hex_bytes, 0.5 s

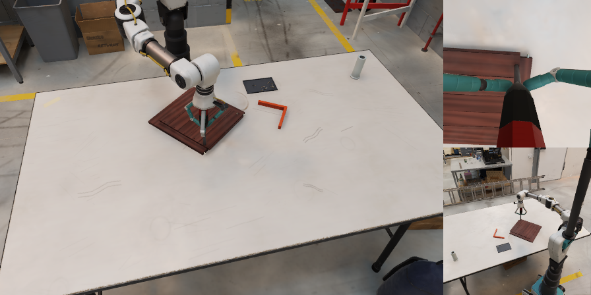R -58 926 883, -4 100 1, -89 -3 -46, 17, tips 0 -13 166, 13 8 165, -14 8 166. Base. Camera 1783, 1 76 66, 100 -1 0

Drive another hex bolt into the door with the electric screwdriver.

7FB7FF808800800800FC0800800800800800800800800800800800800
